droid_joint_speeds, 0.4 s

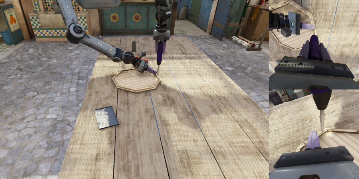R joints 41 0 -105 65 15 -16 -124, 431 247 37, 47 76 -45, 85 -52 0, 0. L joints 104 42 -123 106 -64 3 122, 469 249 206, 1 0 -100, 49 87 0, 33. Torso joints 483. Base. Camera 1377 -333 595, -77 35 -54, 41 91 1

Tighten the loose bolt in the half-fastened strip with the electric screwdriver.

[0.00, 0.00, 0.00, -0.01, 0.00, 0.01, 0.00, 1.00, 0.19, 0.19, 0.06, 0.14, -0.18, 0.10, 0.00, 0.99, 0.000, 0.000, 0.000, 0.000]
